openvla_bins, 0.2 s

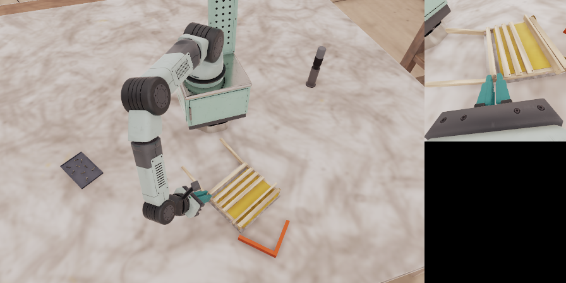R -24 191 1082, 58 -3 82, 68 58 -46, 10. Camera 1010, 0 -62 -78

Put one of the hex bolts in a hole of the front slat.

126 125 120 128 128 128 41
